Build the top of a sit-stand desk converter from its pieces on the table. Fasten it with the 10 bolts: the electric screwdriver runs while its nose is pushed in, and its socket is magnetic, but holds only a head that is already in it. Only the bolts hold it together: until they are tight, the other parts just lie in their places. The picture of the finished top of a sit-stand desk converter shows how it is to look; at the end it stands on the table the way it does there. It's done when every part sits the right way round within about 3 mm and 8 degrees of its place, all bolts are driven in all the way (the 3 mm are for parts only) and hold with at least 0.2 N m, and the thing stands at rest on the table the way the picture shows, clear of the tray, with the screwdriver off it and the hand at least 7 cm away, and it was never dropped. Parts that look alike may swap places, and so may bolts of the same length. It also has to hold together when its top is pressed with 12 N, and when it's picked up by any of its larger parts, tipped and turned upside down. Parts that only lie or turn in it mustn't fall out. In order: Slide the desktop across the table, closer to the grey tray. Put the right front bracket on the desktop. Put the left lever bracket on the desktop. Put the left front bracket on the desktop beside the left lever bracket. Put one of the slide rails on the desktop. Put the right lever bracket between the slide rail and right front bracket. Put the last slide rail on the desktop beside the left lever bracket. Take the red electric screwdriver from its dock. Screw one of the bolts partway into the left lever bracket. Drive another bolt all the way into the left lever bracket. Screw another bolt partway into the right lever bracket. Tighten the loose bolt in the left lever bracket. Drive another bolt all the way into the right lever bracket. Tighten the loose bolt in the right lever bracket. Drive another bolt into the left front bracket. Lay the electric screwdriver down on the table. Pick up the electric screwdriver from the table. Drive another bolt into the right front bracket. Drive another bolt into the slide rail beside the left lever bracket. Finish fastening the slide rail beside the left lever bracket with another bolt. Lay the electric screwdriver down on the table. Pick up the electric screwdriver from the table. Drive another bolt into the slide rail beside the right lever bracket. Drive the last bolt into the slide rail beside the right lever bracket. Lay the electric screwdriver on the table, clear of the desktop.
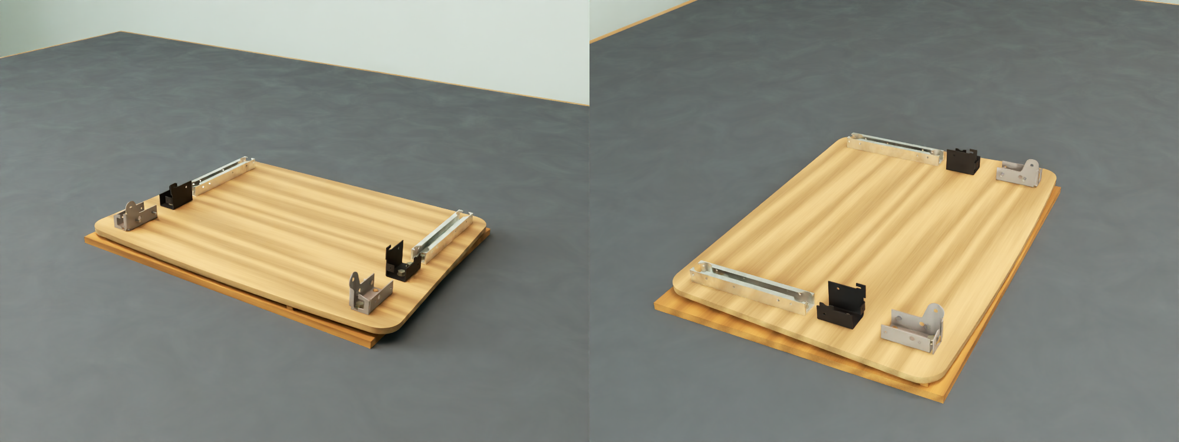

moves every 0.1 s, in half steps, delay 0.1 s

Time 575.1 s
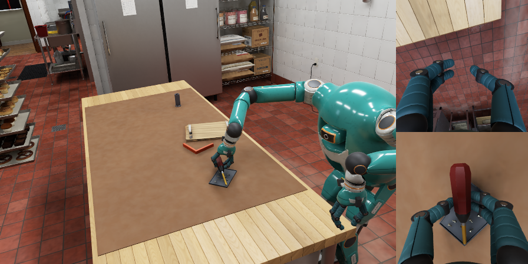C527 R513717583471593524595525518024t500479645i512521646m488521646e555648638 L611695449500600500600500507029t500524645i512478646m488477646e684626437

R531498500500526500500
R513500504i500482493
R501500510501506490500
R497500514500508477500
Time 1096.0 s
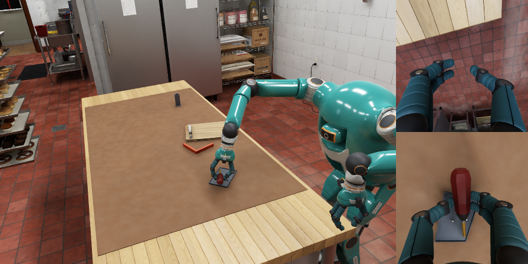C527 R510715555476596486403477511024t500479645i512521646m488521646e555632625 L611695449500600500600500507029t500524645i512478646m488477646e684625436

hold
hold
hold
hold
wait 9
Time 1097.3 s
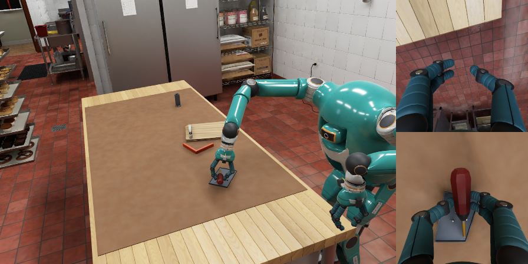C527 R510715555476596486403477511024t500479645i512521646m488521646e555632625 L611695449500600500600500507029t500524645i512478646m488477646e684625436

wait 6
R500494500
R500476500
R501454501
R504430507494500500500
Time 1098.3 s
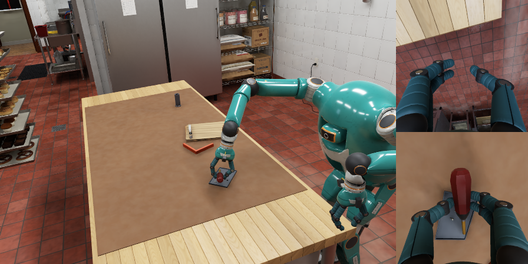C527 R510710555476596486403477511024t500479645i512520646m488521646e555630627 L611695449500600500600500507029t500524645i512478646m488477646e684625436

R507420513487500499500t500522490
R506432525476500499500
R509452534469500497500
R509464540465500496500e520494593
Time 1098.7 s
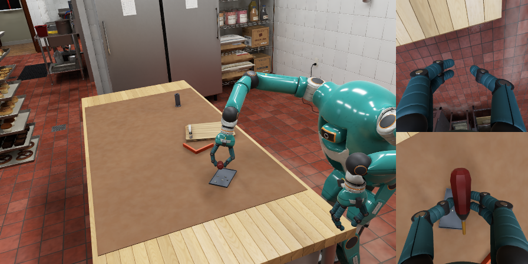C527 R512696559477593471403480515024t500479645i512521646m488521646e558625642 L611695449500600500600500507029t500524645i512478646m488477646e684625436

R509464540465498496500
R510466541466498497500
R509468542465498499500
R509474545466498497500
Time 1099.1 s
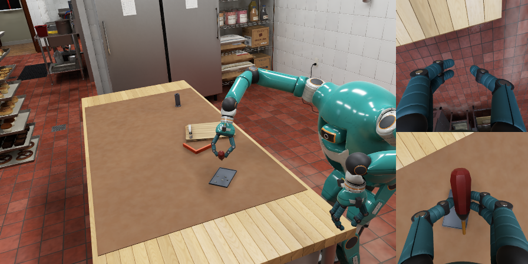C527 R514688568478582447403486518024t500479645i512521646m488521646e564626661 L611695449500600500600500507029t500524645i512478646m488477646e684626436

R507474547466498497500
R509474548465496499500
R510478552466496500500
R512482554467496499500
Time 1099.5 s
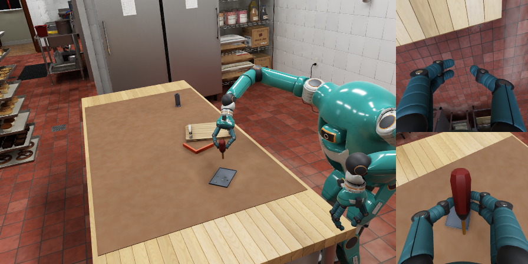C527 R516683578480566427402492519024t500479645i512521646m488521646e574630677 L611695449500600500600500507029t500524645i512478646m488477646e684626436

R510484552470496499500
R509488545475498500500
R509492540477498500500
R509494537480496500500
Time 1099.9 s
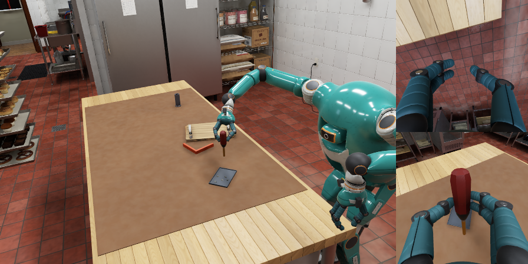C527 R518680588482550415402496519024t500479645i512521646m488521646e582633686 L611695449500600500600500507029t500524645i512478646m488477646e684626436

R504494535480496500500e523518523
R504494530483498500500
R504496527486498500500
R503492528487498501500
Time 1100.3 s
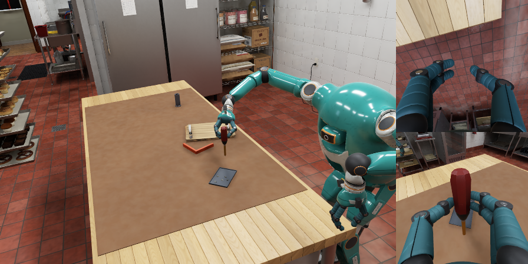C527 R519679595483539409402498517024t500479645i512521646m488521646e587638691 L611695449499600500600501507029t500524645i512478646m488477646e684626437

R504500530486496500500
R504496533483498500500
R506498540482498502500
R507498544482498502500
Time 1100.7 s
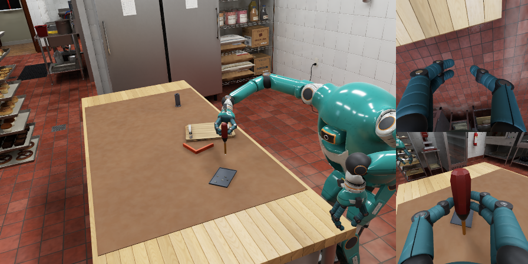C527 R520678602485528405401499516024t500479645i512521646m488521646e592649695 L611695449500600500600500507029t500524645i512478646m488477646e684626437

R507498547482498502500
R510498555484502501500
R513500569487508501500
R516500583490514501500e568542525
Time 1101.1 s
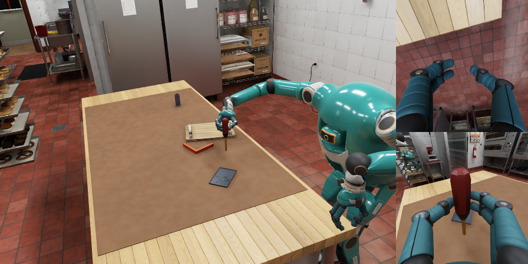C527 R522678615482517403402500518024t500479645i512521646m488521646e601659700 L611695449500600500600500507029t500524645i512478646m488477646e684626437

R519498595494520500500e581548526
R519498600497524500500e586548524
R519500600500526500500e585552514
R517492602499526501500e579552505
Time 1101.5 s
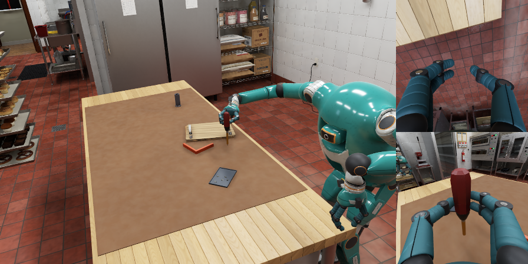C527 R526678637466515407406500535024t500479645i512521646m488521646e620669704 L611695449500600500600500507029t500524645i512478646m488477646e684626437

R516496600499526501500e571554497
R517500599500528500500e564550493
R517496599500528500500
R516498598500526500500
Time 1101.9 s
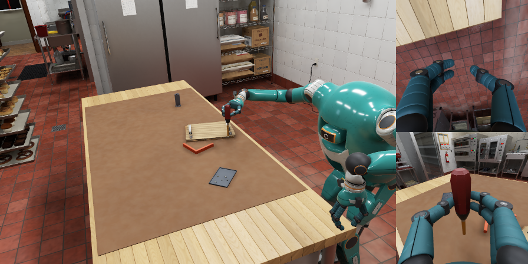C527 R529678659447515416416500554024t500479645i512521646m488521646e635678704 L611695449500600500600500507029t500524645i512478646m488477646e684626436

R515498593499524501500
R513500583499522501500
R512500568500520500500
R509504548500514500500
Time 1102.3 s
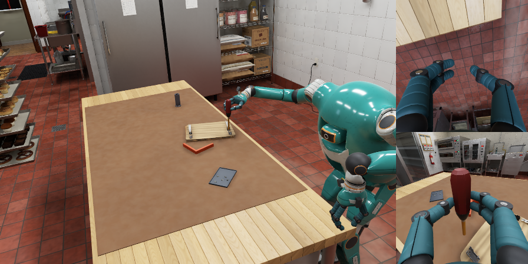C527 R532678678434514427426500567024t500479645i512521646m488521646e643679704 L611695449500600500600500507029t500524645i512478646m488477646e684626436

R504510527500508500500
R501510510
R500504503
hold
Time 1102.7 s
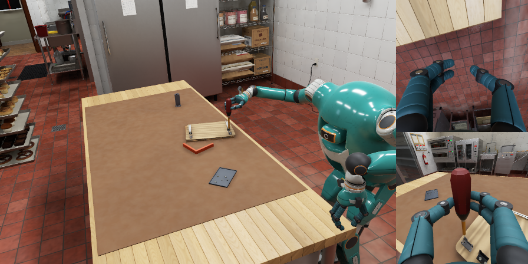C527 R533680682431514429428500570024t500479645i512521646m488521646e645680704 L611695449500600500600500507029t500524645i512478646m488477646e684626436

hold
hold
hold
hold
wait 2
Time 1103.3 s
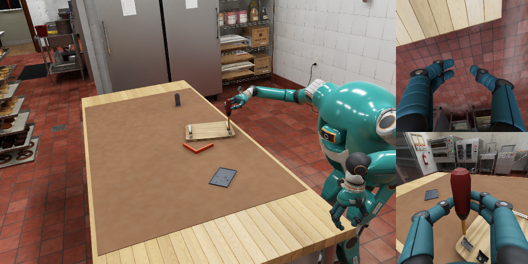C527 R533680682431514429428500570024t500479645i512521646m488521646e645680704 L611695449500600500600500507029t500524645i512478646m488477646e684626436

hold
hold
hold
hold
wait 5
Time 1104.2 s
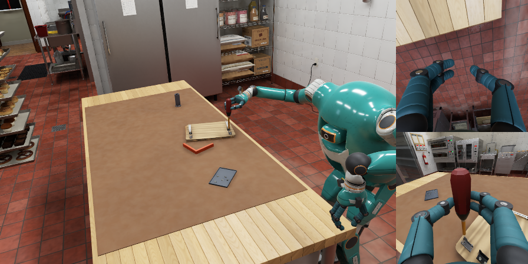C527 R533680682431514429428500570024t500479645i512521646m488521646e645679704 L611695449500600500600500507029t500524645i512478646m488477646e684626436

hold
hold
hold
hold
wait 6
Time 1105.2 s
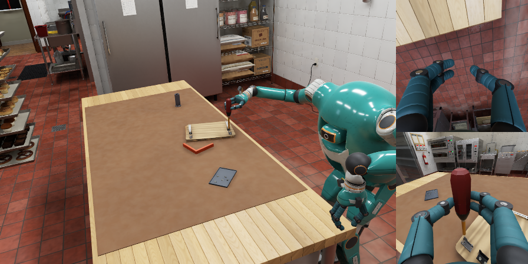C527 R533680682431514429428500570024t500479645i512521646m488521646e645680704 L611695449500600500600500507029t500524645i512478646m488477646e684626436

hold
hold
hold
hold
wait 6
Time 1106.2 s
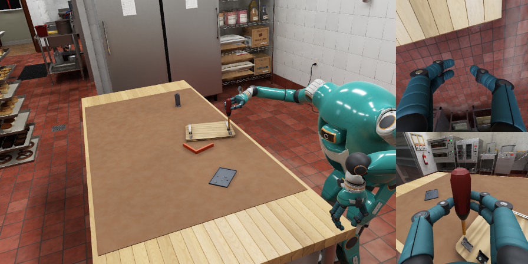C527 R533680682431514429428500570024t500479645i512521646m488521646e645680704 L611695449500600500600500507029t500524645i512478646m488477646e684626436

hold
hold
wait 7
R504504501501500499500
R506508503
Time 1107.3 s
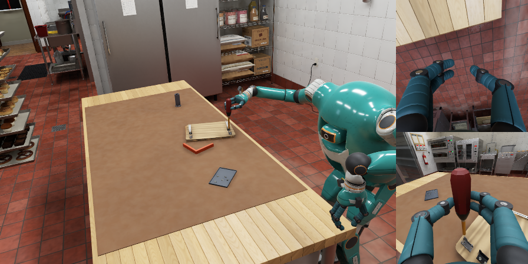C527 R533680682431514429428500570024t500479645i512521646m488521646e645679704 L611695449500600500600500507029t500524645i512478646m488477646e684626436

R506516503501500499500
R503522500
R501522499
R500520500
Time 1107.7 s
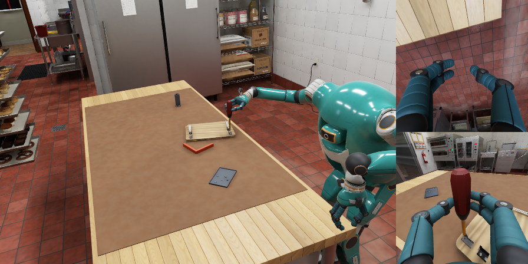C527 R533684682431516429428500570024t500479645i512521646m488521646e646681703 L611695449500600500600500507029t500524645i512478646m488477646e684626436

R501516501e500500500
R500510500
R500504500503500500500
hold
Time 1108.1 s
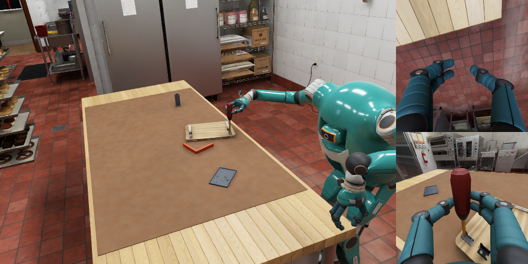C527 R533687682431516429428500570024t500479645i512521646m488521646e646681703 L611695449500600500600500507029t500524645i512478646m488477646e684626436

R501498499500500500500
hold
R500500500
hold
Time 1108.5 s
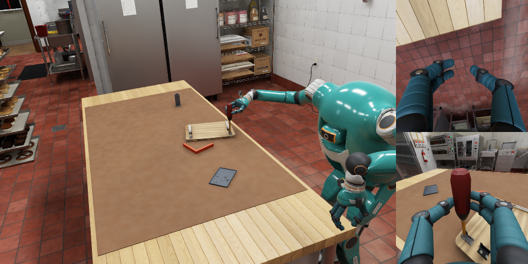C527 R534687682431516429428500570024t500479645i512521646m488521646e646681703 L611695449500600500600500507029t500524645i512478646m488477646e684626436

hold
hold
hold
hold
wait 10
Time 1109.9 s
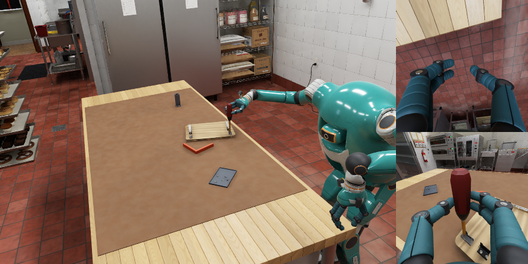C527 R533687682431516429428500570024t500479645i512521646m488521646e646681703 L611695449500600500600500507029t500524645i512478646m488477646e684626436

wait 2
R501500499
R501502499
R500502500
R500502500
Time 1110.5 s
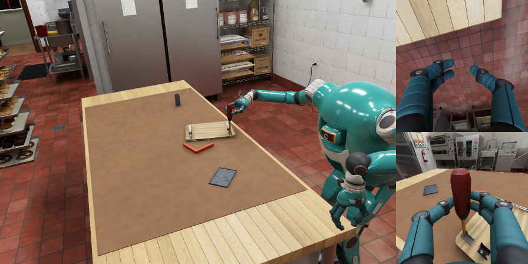C527 R534688682431516429428500570024t500479645i512521646m488521646e646682702 L611695449500600500600500507029t500524645i512478646m488477646e684626436

R500502500
R500502500
R500502500
R500504500
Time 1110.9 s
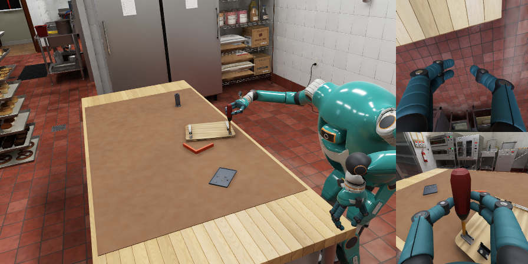C527 R534689682431516429428500570024t500479645i512521646m488521646e646682702 L611695449500600500600500507029t500524645i512478646m488477646e684626436

hold
R500502500
R500502500
R500502500
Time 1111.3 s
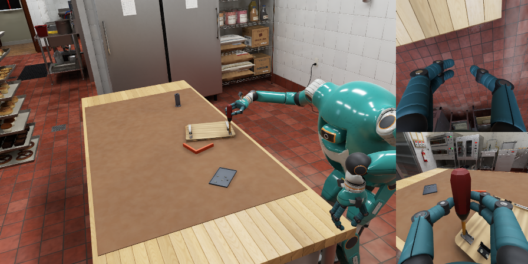C527 R533689682431516429428500570024t500479645i512521646m488521646e645682702 L611695449500600500600500507029t500524645i512478646m488477646e684626436

R500502500
R500502500
R500502500
R500502500
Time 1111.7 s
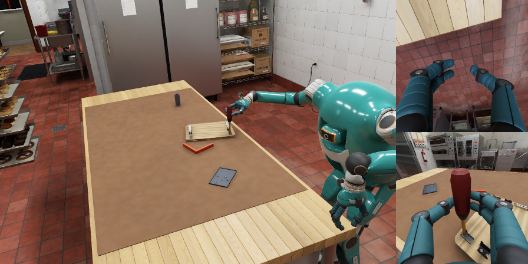C527 R533690682431516429428500570024t500479645i512521646m488521646e645683702 L611695449500600500600500507029t500524645i512478646m488477646e684626436

R500504500
R500498500
hold
hold
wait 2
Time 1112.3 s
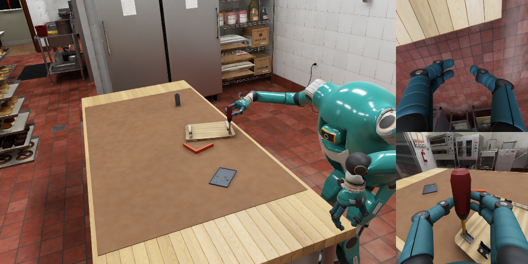C527 R533690682431516429428500570024t500479645i512521646m488521646e645683702 L611695449500600500600500507029t500524645i512478646m488477646e684626436

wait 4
R501500499t500526488i500479492m500479492
R501502499t500527487i500478491m500478491
R500504500
R500506500
R501508501
hold
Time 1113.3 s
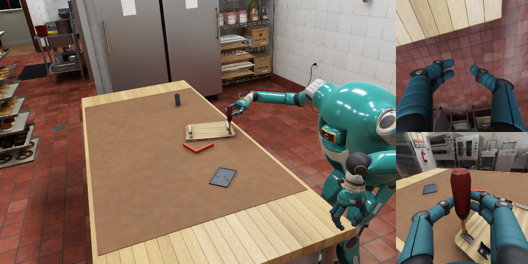C527 R533690682431516429428500570024t500480645i512520646m488521646e645683702 L611695449500600500600500507029t500524645i512478646m488477646e684626436

hold
R500506500
hold
hold
R500508500
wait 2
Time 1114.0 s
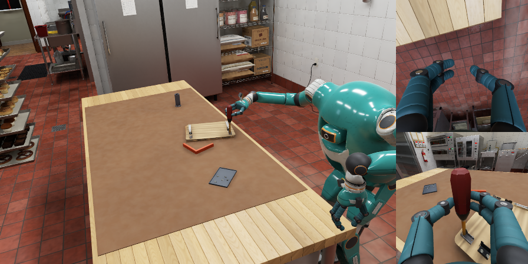C527 R533691682431516429428499570024t500480645i512520646m488521646e645684702 L611695449500600500600500507029t500524645i512478646m488477646e684626436

hold
R499508501
hold
R501508501
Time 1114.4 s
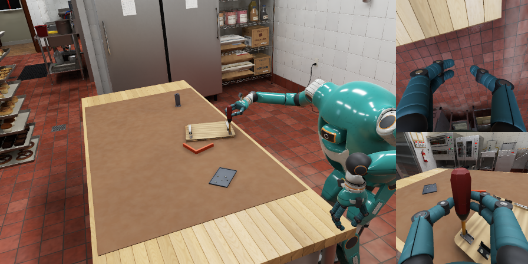C527 R533691682431516429428500570024t500480645i512521646m488521646e645684701 L611695449500600500600500507029t500524645i512478646m488477646e684626436

hold
hold
hold
R500508500
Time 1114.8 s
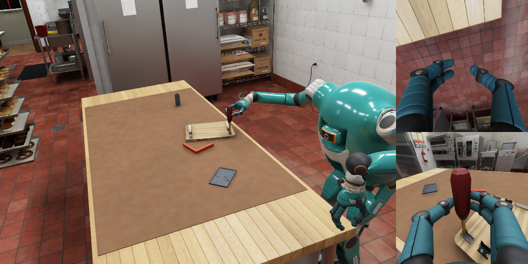C527 R533691682431516429428500570024t500480645i512520646m488521646e645684701 L611695449500600500600500507029t500524645i512478646m488477646e684626436

hold
hold
hold
R500508503
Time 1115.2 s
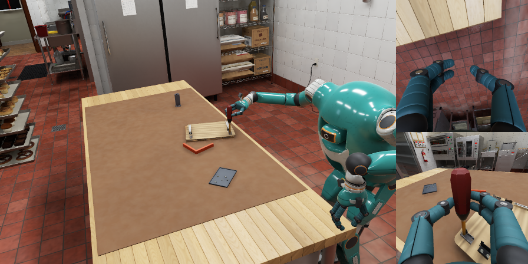C527 R533691682431516429428499570024t500480645i512520646m488521646e645684701 L611695449500600500600500507029t500524645i512478646m488477646e684626436

hold
R500510500
hold
hold
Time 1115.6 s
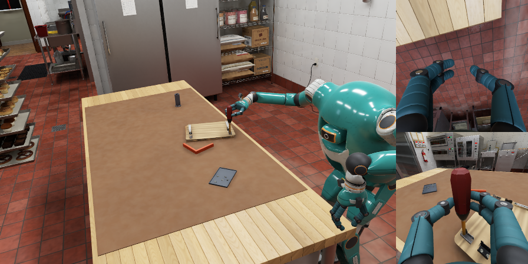C527 R533691682431516429428500570024t500480645i512520646m488521646e645684701 L611695449500600500600500507029t500524645i512478646m488477646e684626436

hold
hold
hold
hold
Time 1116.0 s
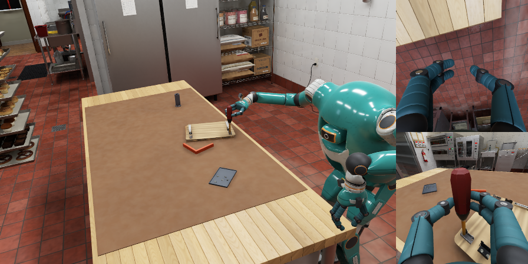C527 R533691682431516429428499570024t500480645i512521646m488521646e645684701 L611695449500600500600500507029t500524645i512478646m488477646e684626436

hold
R501510501
hold
hold
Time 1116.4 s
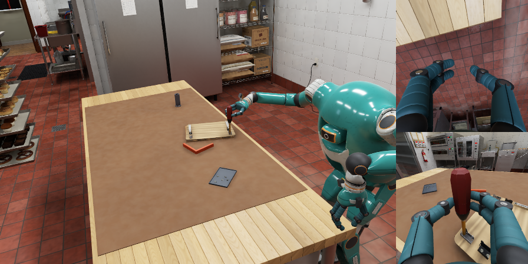C527 R533691682431516429428499570024t500480645i512520646m488521646e645684701 L611695449500600500600500507029t500524645i512478646m488477646e684626436

hold
hold
R501510501
hold
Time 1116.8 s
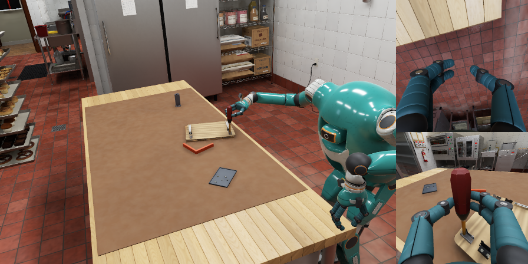C527 R534692682431516429428499570024t500480645i512520646m488521646e645684701 L611695449500600500600500507029t500524645i512478646m488477646e684626436

R499512501
hold
hold
R501512501t500525489i500476490m500475490
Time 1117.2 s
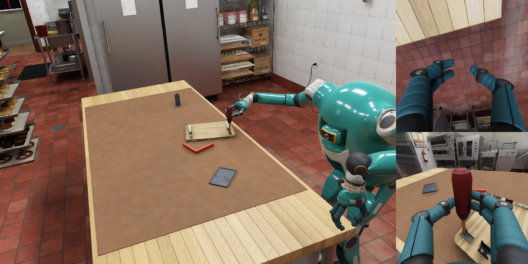C527 R533692682432516429428499569024t500482643i512523647m488524647e645684701 L611695449500600500600500507029t500524645i512478646m488477646e684626436

Rt500522491i500473488m500472489
Rt500524489i500475489m500475490
Rt500526488i500477490m500477491
hold
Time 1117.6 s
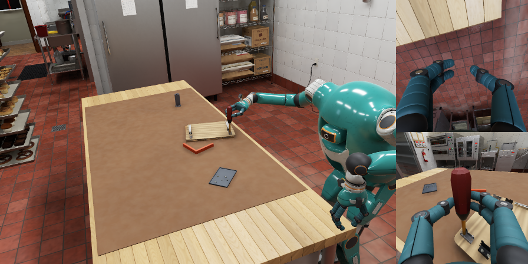C527 R533692682431516429428499569024t500480645i512521646m488521646e645684701 L611695449500600500600500507029t500524645i512478646m488477646e684626436

hold
hold
hold
hold
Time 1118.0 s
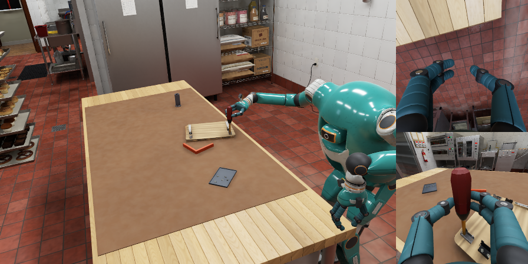C527 R533692682431516429428499570024t500480645i512521646m488521646e645684701 L611695449500600500600500507029t500524645i512478646m488477646e684626436

hold
R500508503t500525489i500478492m500478492
R501506501500498497500t500524490i500479492m500479492
R500502500500496497500t500523490i500480492m500480492
R500500500501496499500m500481493
